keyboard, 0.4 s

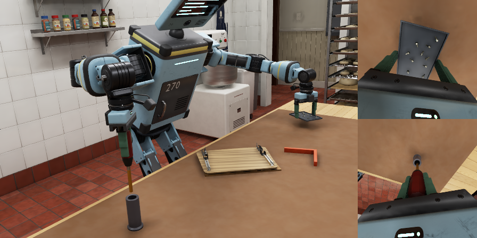R -166 344 879, 0 100 0, -10 0 -99, 31. L 641 533 1730, 0 100 0, 95 0 32, 96. Base. Camera 1352, -2 29 96, 100 6 0

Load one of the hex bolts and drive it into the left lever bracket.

R> d1 r17 x30 L> r7 w1 x8
